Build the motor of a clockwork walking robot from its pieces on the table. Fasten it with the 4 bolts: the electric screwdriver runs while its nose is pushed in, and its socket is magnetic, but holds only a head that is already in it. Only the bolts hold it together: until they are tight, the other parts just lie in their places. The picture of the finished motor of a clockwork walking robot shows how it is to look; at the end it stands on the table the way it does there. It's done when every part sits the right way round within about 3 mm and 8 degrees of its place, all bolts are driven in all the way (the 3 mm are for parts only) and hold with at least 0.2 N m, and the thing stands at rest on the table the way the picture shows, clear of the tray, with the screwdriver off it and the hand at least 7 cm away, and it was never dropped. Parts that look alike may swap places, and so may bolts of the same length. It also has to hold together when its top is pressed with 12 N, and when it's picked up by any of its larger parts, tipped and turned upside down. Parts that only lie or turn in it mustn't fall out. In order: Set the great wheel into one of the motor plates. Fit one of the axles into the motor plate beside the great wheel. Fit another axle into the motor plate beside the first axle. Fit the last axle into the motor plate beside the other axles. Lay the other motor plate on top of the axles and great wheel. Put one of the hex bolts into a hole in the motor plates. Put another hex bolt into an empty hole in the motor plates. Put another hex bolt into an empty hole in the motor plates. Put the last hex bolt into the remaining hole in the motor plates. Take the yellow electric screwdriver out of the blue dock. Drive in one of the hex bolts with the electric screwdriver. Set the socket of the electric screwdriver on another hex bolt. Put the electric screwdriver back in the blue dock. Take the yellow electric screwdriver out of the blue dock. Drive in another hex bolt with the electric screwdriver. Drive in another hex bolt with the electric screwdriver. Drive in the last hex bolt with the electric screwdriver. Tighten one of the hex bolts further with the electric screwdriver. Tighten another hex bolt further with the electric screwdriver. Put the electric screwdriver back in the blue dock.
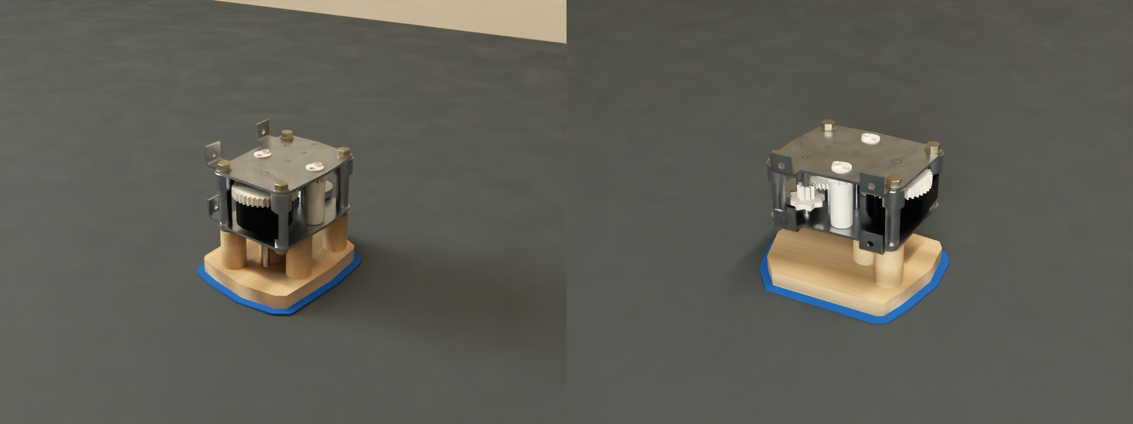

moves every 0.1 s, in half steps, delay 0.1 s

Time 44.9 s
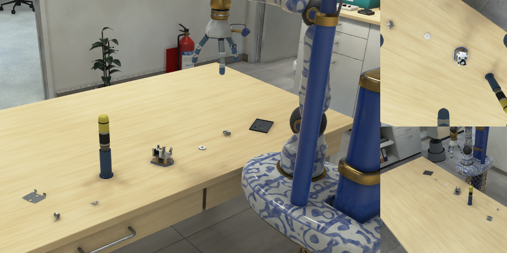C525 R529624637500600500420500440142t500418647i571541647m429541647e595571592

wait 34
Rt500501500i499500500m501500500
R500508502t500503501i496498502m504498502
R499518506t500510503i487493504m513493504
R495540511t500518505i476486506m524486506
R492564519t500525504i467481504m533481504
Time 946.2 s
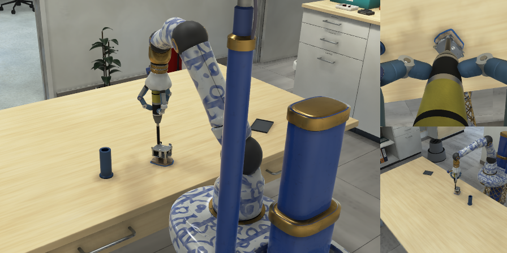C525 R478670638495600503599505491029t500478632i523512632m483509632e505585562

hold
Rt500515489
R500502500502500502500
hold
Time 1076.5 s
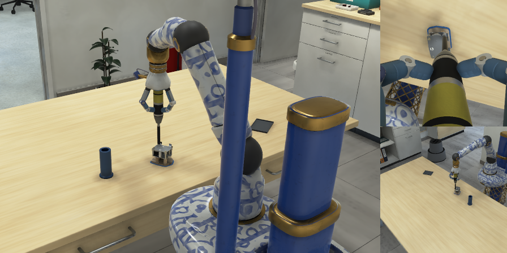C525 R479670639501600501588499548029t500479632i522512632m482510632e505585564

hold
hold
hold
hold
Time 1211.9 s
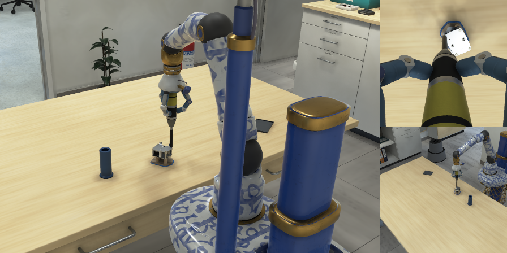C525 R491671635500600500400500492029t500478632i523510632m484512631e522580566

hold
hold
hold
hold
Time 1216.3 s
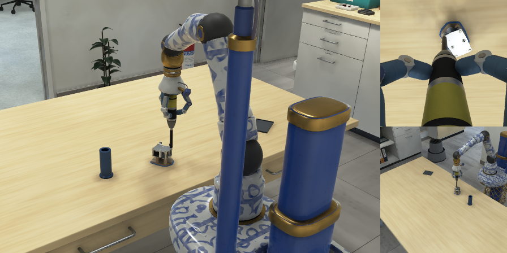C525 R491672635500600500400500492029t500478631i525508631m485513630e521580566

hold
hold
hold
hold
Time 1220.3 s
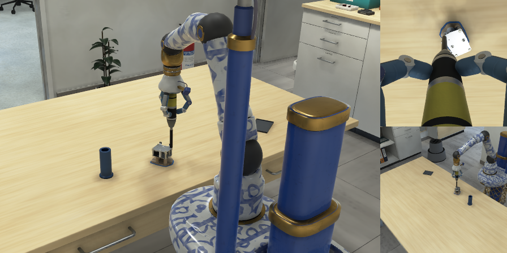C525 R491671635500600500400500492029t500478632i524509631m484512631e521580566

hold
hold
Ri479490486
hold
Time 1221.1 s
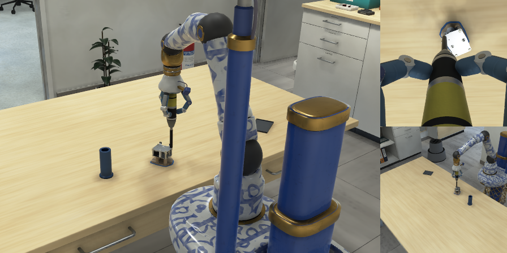C525 R491671635500600500400500492029t500478632i524509631m484512631e521580566

hold
hold
R500502500
hold
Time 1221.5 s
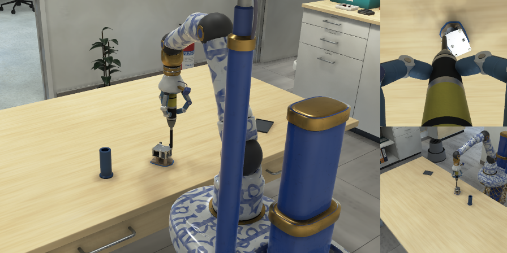C525 R491671635500600500400500492029t500478632i524509631m484512631e521580566

R502502500
Rm518488485
R500502500
R500502500
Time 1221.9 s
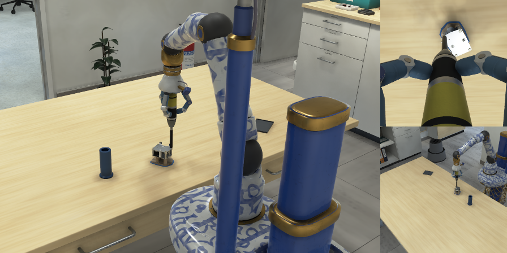C525 R491671635500600500400500492029t500478632i524509631m484513631e522580566

hold
hold
hold
hold
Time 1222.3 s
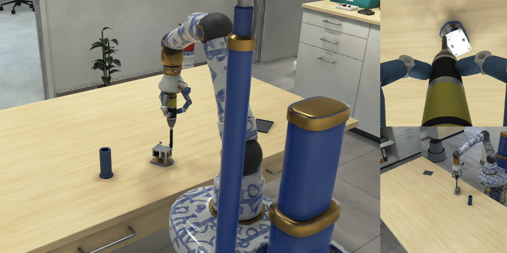C525 R491671635500600500400500492029t500478632i524509631m484513631e522580566

hold
Rm519489485
hold
hold
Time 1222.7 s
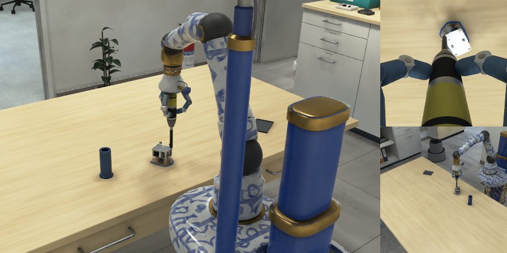C525 R491671635500600500400500492029t500478632i524509631m484513631e522580566

hold
hold
hold
Ri479489486
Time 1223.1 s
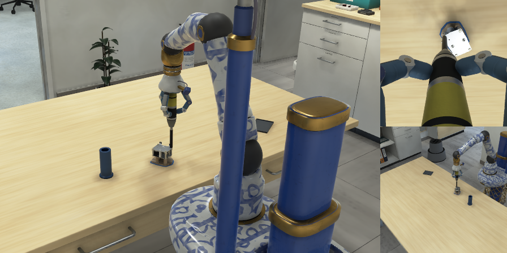C525 R491671635500600500400500492029t500478632i524509631m484513631e522580566

hold
hold
hold
hold
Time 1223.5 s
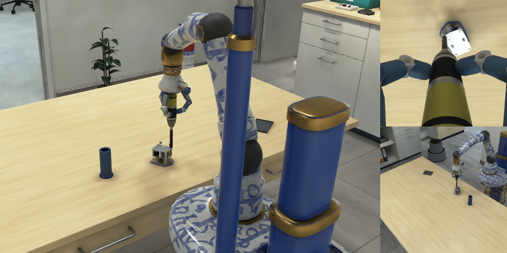C525 R491671635500600500400500492029t500478632i524509631m485513631e522580566

hold
hold
hold
hold
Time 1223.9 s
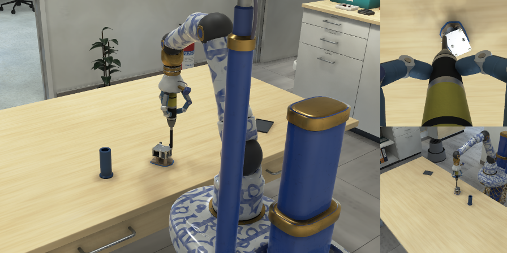C525 R491671635500600500400500492029t500478632i524509631m485513631e522580566

hold
hold
hold
hold
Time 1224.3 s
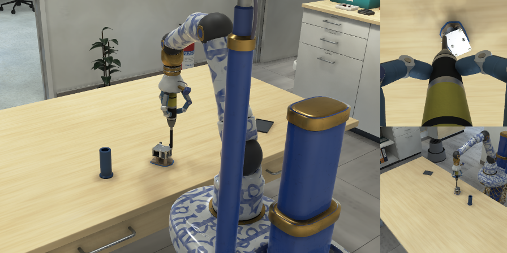C525 R491671635500600500400500492029t500478632i524509631m485513631e522580566

hold
hold
R500504500t500509495i486493492m512493492
Rt500502499i497499499m502499499
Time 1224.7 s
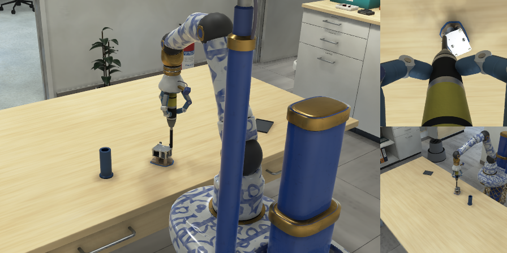C525 R491671635500600500400500492029t500478632i524509631m485513631e522580566

Rt500499500i501500500m499500500
Rt500498500i501501500m499501500
Rt500498500i501501500m498501500
Rt500498500i502501500m498501500
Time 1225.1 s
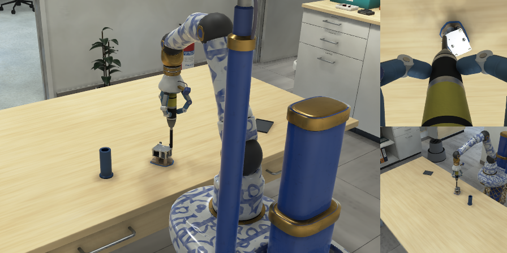C525 R491671635500600500400500492032t500476632i526509632m483514631e522580566

Rt500497500i502501500m497501500
Ri502501500m498501500
Rt500498500i500502500m496501500
Ri497502501m496500501
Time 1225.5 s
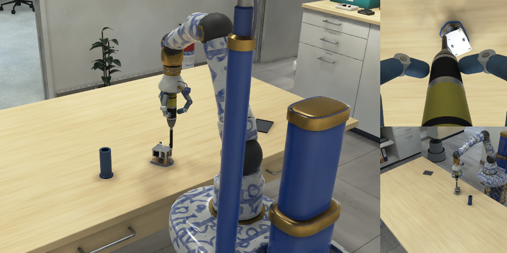C525 R491671635500600500400500492037t500473632i528511632m481515631e522580566

Rt500505501i495502501m501495502
Ri495501500m502496501
Ri495499500
Rt500499500i500501500m505497500
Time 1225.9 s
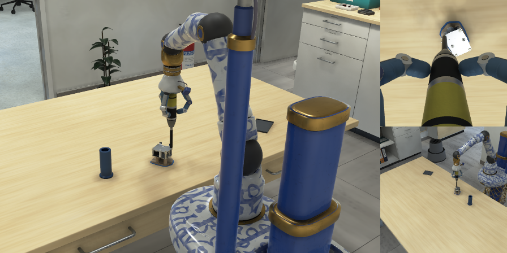C525 R491671635500600500400500492034t500476633i524513633m479512633e522580566

hold
Rm502499500
Rt500505497i491496496m506496495
Rt500512493i483491490m514492489
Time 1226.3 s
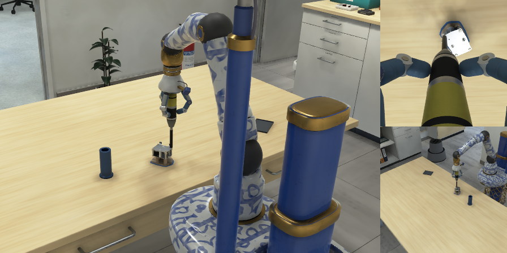C525 R491671635500600500400500492033t500475633i525514633m482510633e522580566

Rt500517490i477487484m521488483
Rt500515491m520489484
hold
hold
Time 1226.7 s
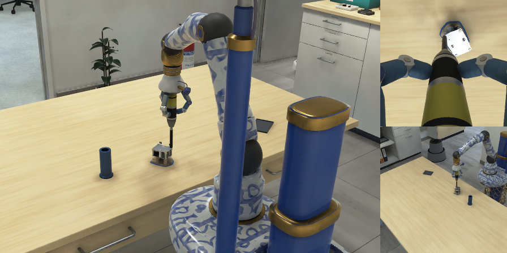C525 R491671635500600500400500492029t500478632i522513632m483510632e522580566

hold
hold
hold
hold
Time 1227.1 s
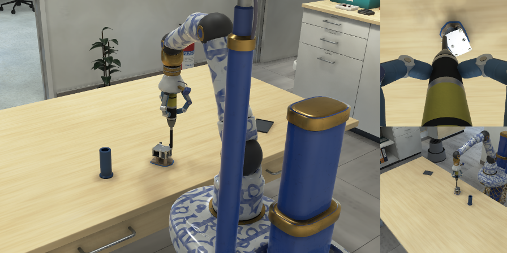C525 R491671635500600500400500492029t500478632i522513632m483510632e522580566

hold
hold
hold
hold
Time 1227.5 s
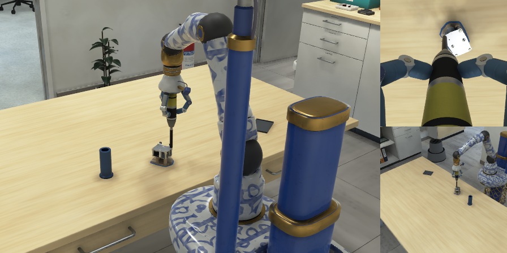C525 R491671635500600500400500492029t500478632i522513632m483510632e522580566

hold
hold
hold
hold
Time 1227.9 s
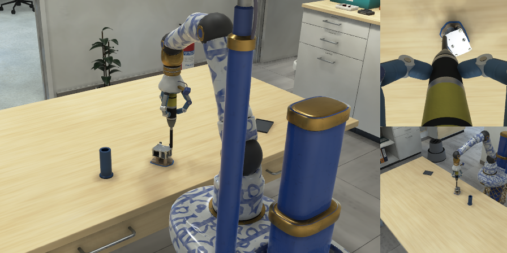C525 R491671635500600500400500492029t500478632i522513632m483510632e522580566

hold
hold
hold
hold
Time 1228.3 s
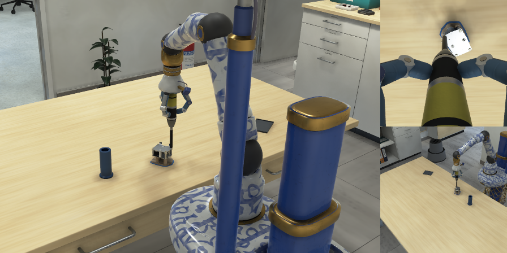C525 R491671635500600500400500492029t500478632i522513632m483510632e522580566

hold
Ri478488485
hold
hold
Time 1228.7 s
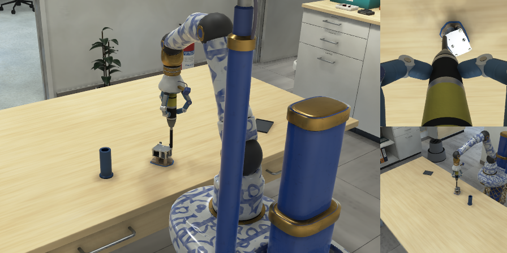C525 R491671635500600500400500492029t500478632i522513632m483510632e522580566

hold
hold
R496502501500500498500
R489502502500500492500
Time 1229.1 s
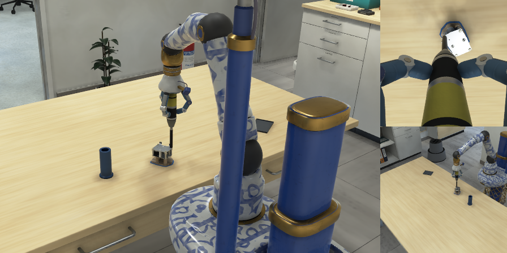C525 R491671635500600500400500492029t500478632i522513632m483510632e522580566

R481502502499500485500
R474502505498500479500
R472504504497500477500
R472506504497500477500i478488484
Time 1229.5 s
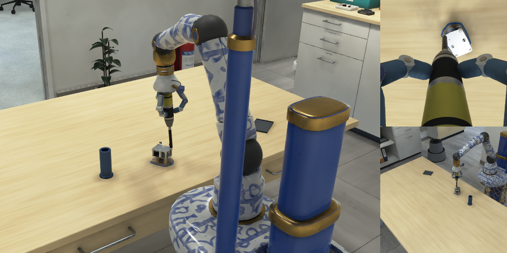C525 R488671635510599499401510492029t500478632i522513632m483510632e517582568

R472506504499500477500
R475508503498500479500
R477508503498500479500
R479508504500500482500m521490484
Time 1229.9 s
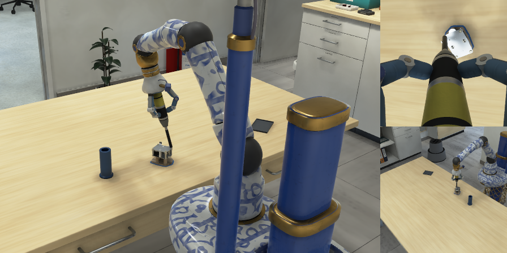C525 R482672636527596497404526492029t500478632i522513632m483510632e507588573

R481508502500500484500
R485506501499500487500
R489506502498500489500
R493502503499500494500
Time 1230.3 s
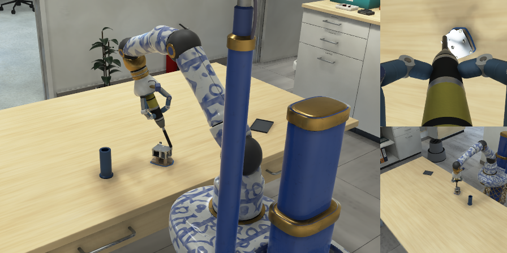C525 R478673637538592496408538491029t500478632i522513632m483510632e500594575

R496500501501500496500
hold
hold
R500498500
